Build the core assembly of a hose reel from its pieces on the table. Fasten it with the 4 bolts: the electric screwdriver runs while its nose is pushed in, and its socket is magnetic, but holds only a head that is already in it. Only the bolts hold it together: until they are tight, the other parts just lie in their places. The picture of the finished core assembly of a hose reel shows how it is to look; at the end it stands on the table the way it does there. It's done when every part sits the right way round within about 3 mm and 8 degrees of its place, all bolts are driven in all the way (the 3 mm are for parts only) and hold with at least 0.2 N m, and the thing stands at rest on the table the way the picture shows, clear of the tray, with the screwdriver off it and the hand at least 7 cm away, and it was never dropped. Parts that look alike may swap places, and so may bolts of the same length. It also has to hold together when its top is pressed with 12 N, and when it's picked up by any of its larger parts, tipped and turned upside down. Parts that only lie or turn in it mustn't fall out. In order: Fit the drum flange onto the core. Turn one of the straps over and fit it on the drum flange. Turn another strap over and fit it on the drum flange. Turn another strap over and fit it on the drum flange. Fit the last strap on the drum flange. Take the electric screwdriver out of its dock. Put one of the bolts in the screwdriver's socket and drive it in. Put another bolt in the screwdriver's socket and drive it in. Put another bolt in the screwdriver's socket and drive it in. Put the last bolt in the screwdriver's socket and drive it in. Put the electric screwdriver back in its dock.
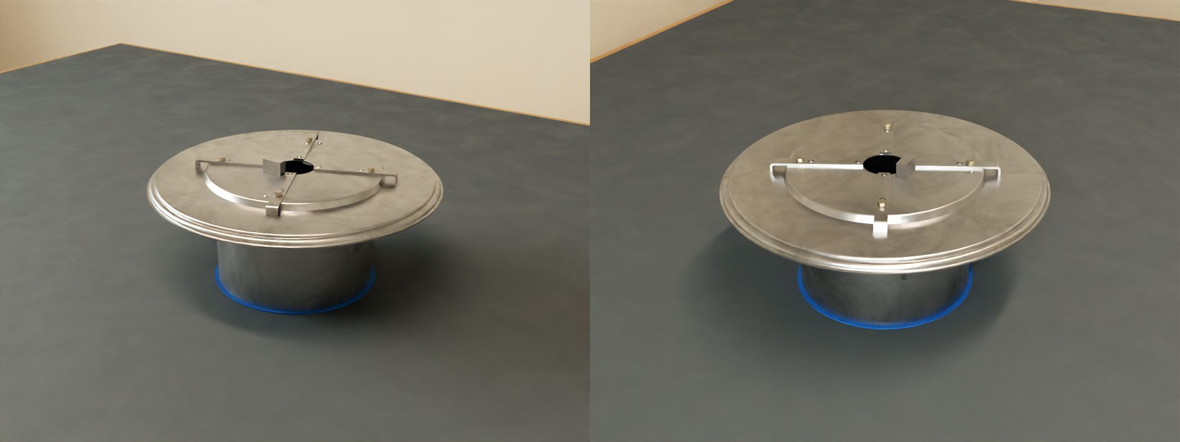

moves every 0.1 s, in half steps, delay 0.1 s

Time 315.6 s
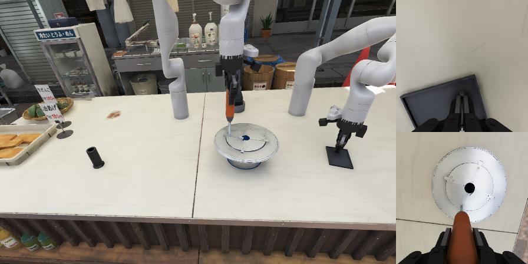C536 R523573407501600498506498400031e471469462 L633635399500600501563499578002e690507424

hold
hold
hold
hold
hold
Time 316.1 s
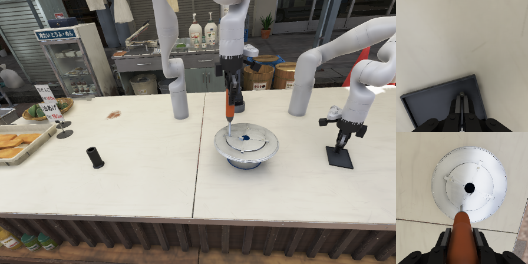C536 R523573407501600498506498400031e471469462 L633635399500600501563499578002e690507424

hold
hold
hold
hold
hold
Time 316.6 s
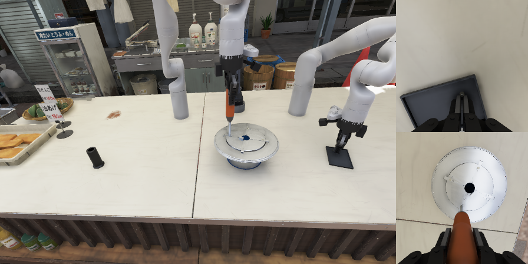C536 R523573407501600498506498400031e471469462 L633635399500600501563499578002e690507424

hold
L500498500
R498506501 L503494501
R498502501 L502486499500498500500
R498494501 L499476498499496503500e511492519
